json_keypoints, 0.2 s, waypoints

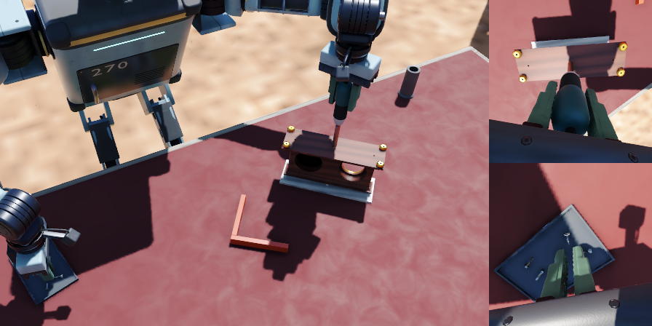R 512 -334 794, -1 0 -100, 98 -22 -1, 9. L 539 351 1031, 1 0 -100, -86 -51 -1, 34. Base. Camera 1166 -195 1727, -60 30 -74, 44 90 0
{"right": {"points": [512.3, -333.6, 914.1, 497.5, -330.7, 794.2, 525.7, -336.9, 794.1]}, "left": {"points": [537.4, 350.9, 1151.1, 515.5, 337.8, 1030.7, 562.2, 365.1, 1031.4]}, "base": [0.0, 0.0, 0.000]}

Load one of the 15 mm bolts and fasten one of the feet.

{"right": {"points": [513.4, -328.9, 910.3, 494.1, -323.9, 790.4, 531.6, -334.0, 790.2]}, "left": {"points": [539.0, 351.4, 1145.9, 531.5, 346.5, 1025.8, 548.7, 356.6, 1026.0]}, "base": [0.0, 0.2, 0.000]}
